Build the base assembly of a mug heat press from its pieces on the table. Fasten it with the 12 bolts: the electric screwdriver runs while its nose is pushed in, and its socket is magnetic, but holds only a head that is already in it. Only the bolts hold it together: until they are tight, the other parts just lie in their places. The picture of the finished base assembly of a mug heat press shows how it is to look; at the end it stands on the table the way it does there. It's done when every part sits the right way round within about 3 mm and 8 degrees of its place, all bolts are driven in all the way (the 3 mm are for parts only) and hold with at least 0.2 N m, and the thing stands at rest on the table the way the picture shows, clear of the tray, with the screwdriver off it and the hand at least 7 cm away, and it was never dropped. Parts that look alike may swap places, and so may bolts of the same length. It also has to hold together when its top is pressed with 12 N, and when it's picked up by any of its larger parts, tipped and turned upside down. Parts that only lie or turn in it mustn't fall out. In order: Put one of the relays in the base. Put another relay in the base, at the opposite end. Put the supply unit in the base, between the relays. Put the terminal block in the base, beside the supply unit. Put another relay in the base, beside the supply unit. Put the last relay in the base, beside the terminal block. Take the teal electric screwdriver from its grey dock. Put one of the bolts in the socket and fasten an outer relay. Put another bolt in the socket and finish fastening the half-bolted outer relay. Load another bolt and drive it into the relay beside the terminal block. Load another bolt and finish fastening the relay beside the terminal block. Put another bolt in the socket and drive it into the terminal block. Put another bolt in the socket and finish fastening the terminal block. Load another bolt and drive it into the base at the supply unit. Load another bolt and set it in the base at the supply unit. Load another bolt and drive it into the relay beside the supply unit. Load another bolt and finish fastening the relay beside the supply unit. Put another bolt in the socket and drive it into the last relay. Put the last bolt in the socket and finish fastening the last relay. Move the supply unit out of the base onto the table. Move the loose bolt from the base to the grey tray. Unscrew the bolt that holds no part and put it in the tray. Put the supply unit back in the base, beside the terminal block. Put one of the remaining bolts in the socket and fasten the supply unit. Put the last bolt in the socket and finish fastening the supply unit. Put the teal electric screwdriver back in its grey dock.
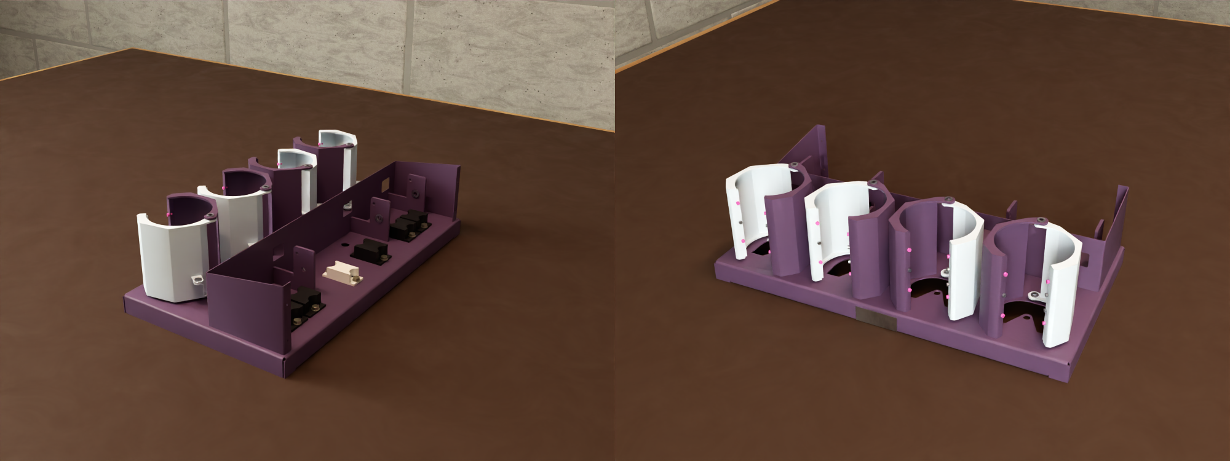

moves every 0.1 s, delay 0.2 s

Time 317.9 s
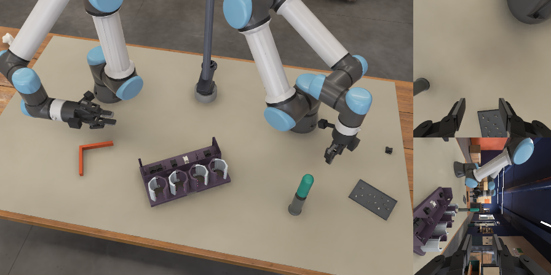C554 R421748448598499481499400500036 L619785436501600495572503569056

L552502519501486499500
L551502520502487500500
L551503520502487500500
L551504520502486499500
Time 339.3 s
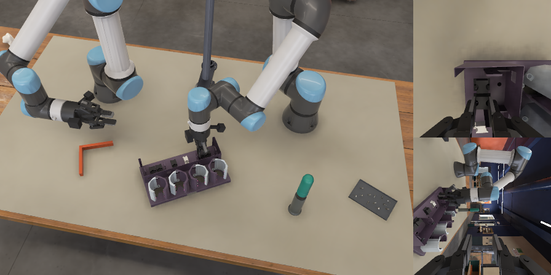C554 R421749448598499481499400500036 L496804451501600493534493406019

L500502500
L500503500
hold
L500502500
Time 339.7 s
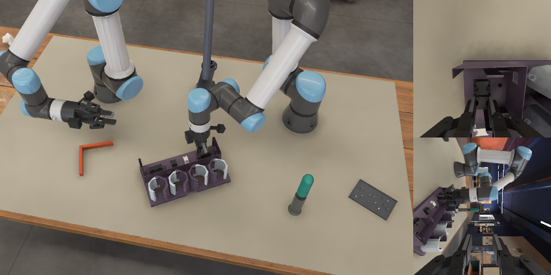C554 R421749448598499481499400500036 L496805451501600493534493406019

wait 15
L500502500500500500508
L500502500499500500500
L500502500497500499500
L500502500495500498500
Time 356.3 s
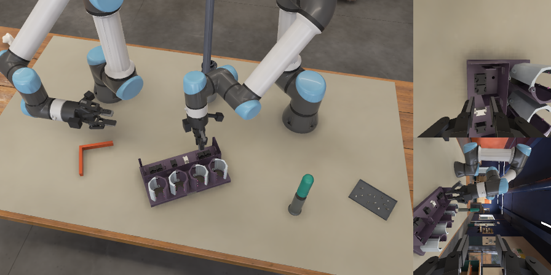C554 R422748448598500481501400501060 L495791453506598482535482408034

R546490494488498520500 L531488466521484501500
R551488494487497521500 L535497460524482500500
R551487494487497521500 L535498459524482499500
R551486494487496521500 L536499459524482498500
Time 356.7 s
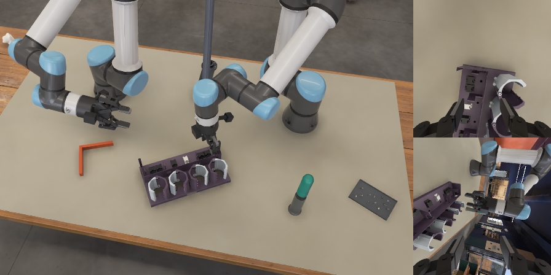C554 R439745446596522483524404516061 L505780442504600506551503414060

R550485495487495521500 L535498460524482496500
R551485495487494521500 L536498460525483494500
R550486494487493520500 L536498460525484493500
R551487494488492520500 L537499459525484492500
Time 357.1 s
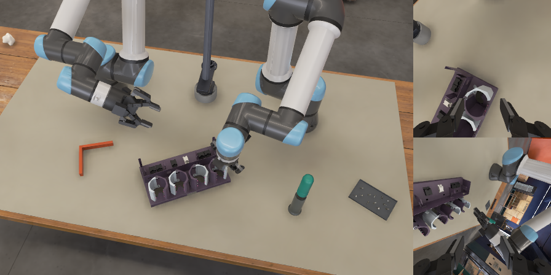C554 R461739443587548486549421536061 L521779424501591541572528437060

R550487493489491520500 L536498459525485491500
R550486493490490519500 L535498459525487490500
R551486493490488519500 L535498459526488489500
R550486493491487520500 L535498459526489488500
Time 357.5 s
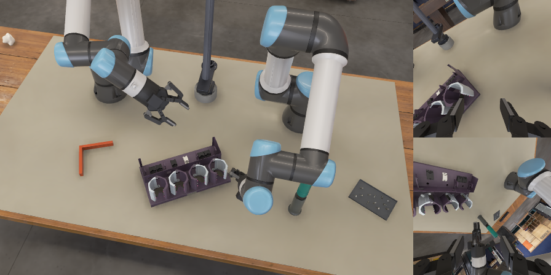C554 R483734440570570488563446555061 L536778407498571570587536467060

R550486493493486520500 L536498459526491487500
R549486494494486519500 L536498460527492486500
R550487494495485519500 L536499460527493486500
R551486494496484519500 L538499465526495486500
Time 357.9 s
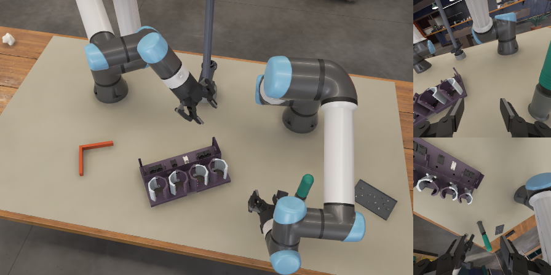C554 R505728437549587492562472573061 L551777389495542590596526493060

R552486493498484518500 L540499473525497487500
R549486494499484518500 L539501490520498490500
R547488495500484517500 L537504505514499493500
R541489496500486514500 L531503516508500496500
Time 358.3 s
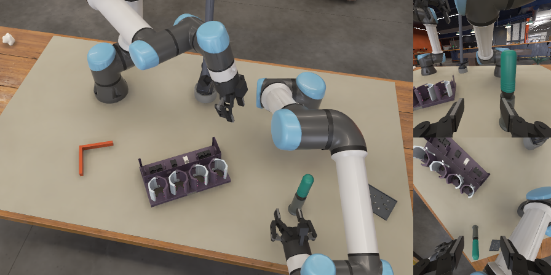C554 R527722434523597497547492588061 L568776376493511599600506506060

R533492495501489512500 L525504519504500498500
R523494497502492509500 L517503517
R514497498502495505500 L511503512
R506498499501498502500 L505501506500501500500
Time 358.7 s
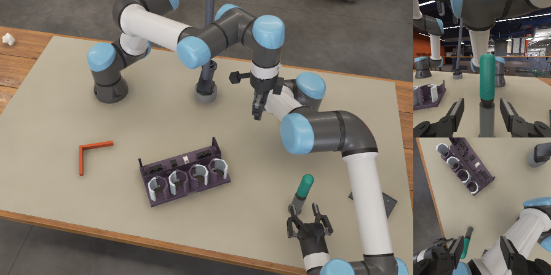C554 R543717432503600500530500595061 L580777382492501600600500508060

R501500499
hold
hold
R500500500 L500500500
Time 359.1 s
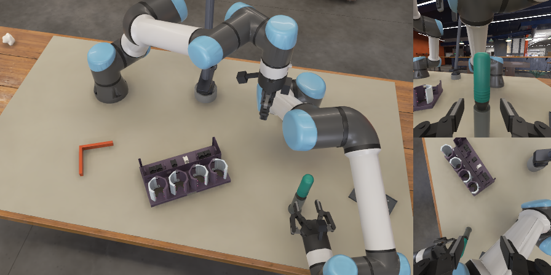C554 R545717432500600501527499596061 L582778385493500600600500507060

hold
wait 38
L501500502500495500496
L502500507500487500500
L504499511500478500500
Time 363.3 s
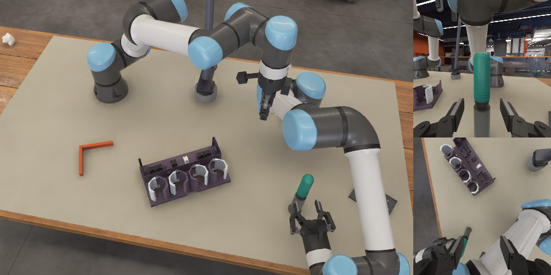C554 R545717432500600501527499596061 L582778385492500600600500508060

L504499513500472500500
L504499513500473500500
L501499513499479500500
L497499513499486500500
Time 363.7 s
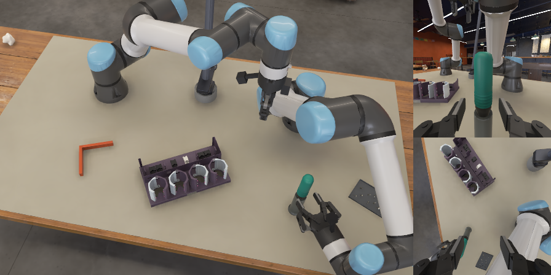C554 R545717432500600501527499596061 L584778390460499592592500540056

R500500500 L494500513499492499500
L493500512
L493499510
L495500507500500500479
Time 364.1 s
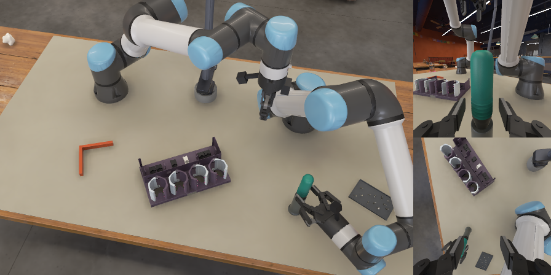C554 R545717432500600501527499596061 L582777395444500583583500556056

hold
R500500500
hold
L500500500500500500490
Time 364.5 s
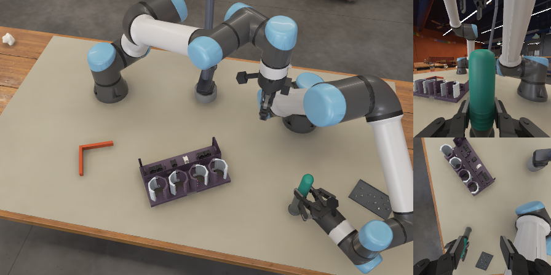C554 R545717432500600501527499596061 L580777398444500583583500556035

L500499500500500500490
L500499500500500500490
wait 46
L500495500
L500485500
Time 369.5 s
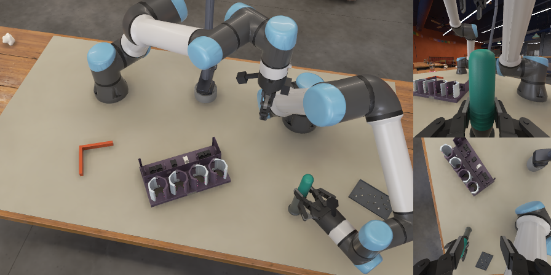C554 R545717432500600501527499596061 L580777398444500583583500556035

L500473500
L500461500
L500462500
L500479500
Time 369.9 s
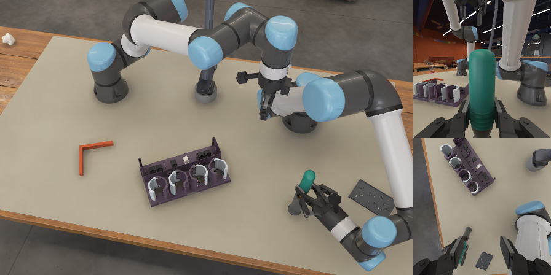C554 R545717432500600501527499596061 L580769398444500583583500556035

hold
hold
hold
L500499500
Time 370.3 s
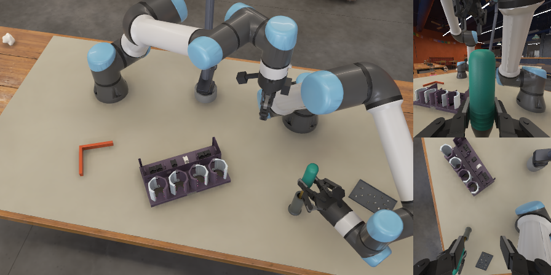C554 R545717432500600501527499596061 L580761398444500583583500556035

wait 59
R497500501
R489499505
R481499509 L500496500
R476499512 L500487500
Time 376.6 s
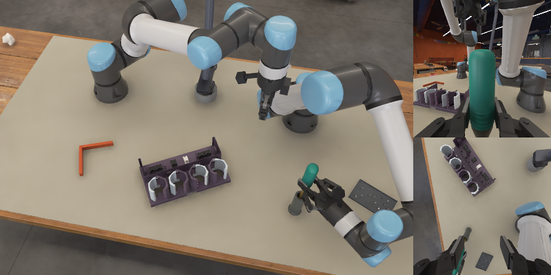C554 R544717433500600501527499596061 L580761398444500583583500556035

R476500511 L500475500
R481500509 L500464501
R488500506 L496461504500498500500
R495500503 L487471511500495500500
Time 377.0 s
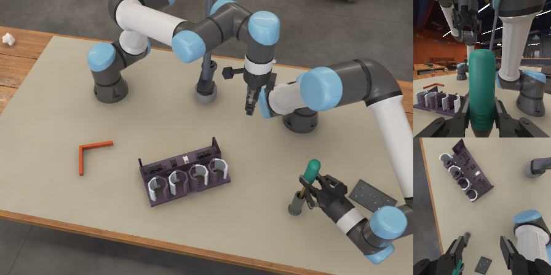C554 R535717437500600501527499596061 L580754398444500583583500556035

L479486517500493500500
R500500500 L475495521501491500500
L473499523500490500500
L473500523499489500500
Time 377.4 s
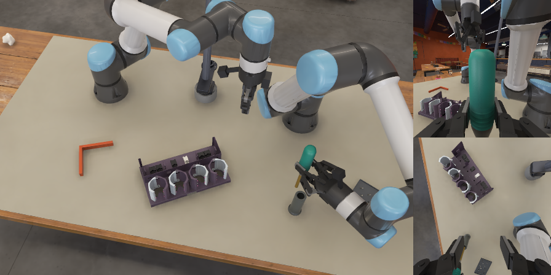C554 R532717438500600501527499596061 L574744403438501578578500562035

L473500523499489500500
L473501523499490500500
L473501524500490499500
L473501523500490499500
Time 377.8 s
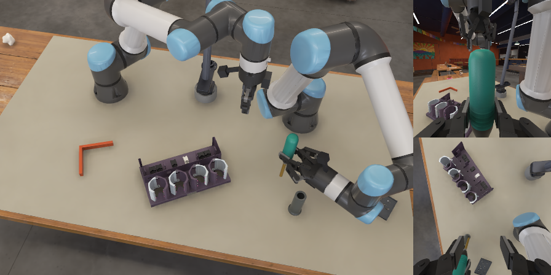C554 R532717438500600501527499596061 L562744414426500568568500574035

L473500523499490499500
L473500523499490500500
L472500523500490500500
L472501523500490499500
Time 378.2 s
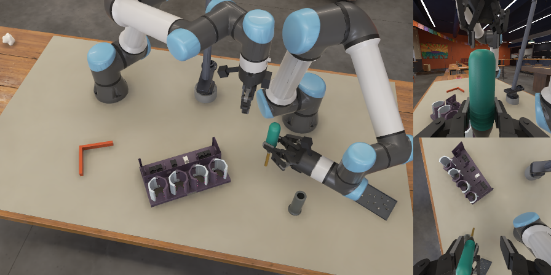C554 R532717438500600501527499596061 L550744424417500556556500583035

L474501522499490499500
L475500521499490499500
L478500518500491500500
L484500513500493500500
